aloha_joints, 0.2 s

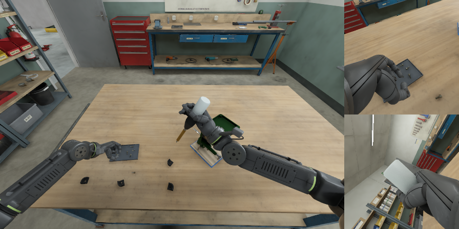R joints 40 53 -66 125 100 26 58, 466 -39 384, 6 91 40, 100 -8 2, 0, tips 15 44 98, 17 46 104, 4 37 100, -11 41 102, -24 62 92. L joints 8 54 -24 102 66 -49 23, 470 259 78, -15 -44 -89, -99 10 11, 5, tips 15 -27 91, 15 -52 91, 6 -37 62, -8 -34 55, -18 -33 50. Torso joints 761. Base. Camera 136 1 675, 72 0 -69, 0 -100 0
[0.142, 0.944, -0.412, 1.788, 1.149, -0.864, 0.409, 0.06, 0.015, -0.027, 0.091, 0.015, -0.052, 0.091, 0.006, -0.037, 0.062, -0.008, -0.034, 0.055, -0.018, -0.033, 0.050, 0.699, 0.930, -1.148, 2.177, 1.740, 0.452, 1.006, 0.00, 0.015, 0.044, 0.098, 0.017, 0.046, 0.104, 0.004, 0.037, 0.100, -0.011, 0.041, 0.102, -0.024, 0.062, 0.092, 0.761, 0.000, 0.000, 0.000]

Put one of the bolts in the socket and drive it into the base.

[0.180, 0.915, -0.459, 1.756, 0.916, -0.864, 0.438, 0.06, 0.015, -0.027, 0.091, 0.015, -0.052, 0.091, 0.006, -0.036, 0.062, -0.008, -0.034, 0.055, -0.018, -0.033, 0.050, 0.826, 1.120, -1.152, 2.239, 2.086, 0.402, 0.766, 0.00, 0.022, 0.072, 0.075, 0.016, 0.019, 0.088, 0.004, 0.037, 0.099, -0.010, 0.040, 0.102, -0.024, 0.062, 0.092, 0.762, 0.000, 0.000, 0.000]
